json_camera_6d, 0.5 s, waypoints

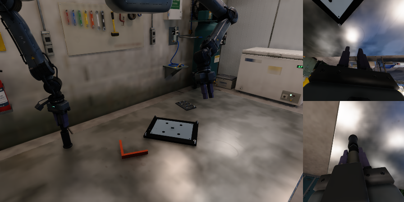R -456 116 909, 1 91 40, 95 12 -29, 32. L 298 -25 929, 16 99 1, 93 -16 32, 26. Base. Camera 608, -1 -92 -40
{"right": {"position": [-0.456, 0.116, 0.909], "rotation": [0.317, -0.386, 0.866, 0.948, 0.121, -0.293], "gripper": 0.032}, "left": {"position": [0.298, -0.025, 0.929], "rotation": [-0.317, 0.039, 0.948, 0.934, -0.159, 0.319], "gripper": 0.026}, "base": [0.000, 0.000, 0.000]}

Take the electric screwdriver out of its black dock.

{"right": {"position": [-0.460, 0.044, 0.876], "rotation": [0.316, -0.386, 0.866, 0.949, 0.121, -0.292], "gripper": 0.022}, "left": {"position": [0.298, -0.025, 0.929], "rotation": [-0.317, 0.039, 0.948, 0.934, -0.158, 0.319], "gripper": 0.026}, "base": [0.000, 0.000, 0.000]}
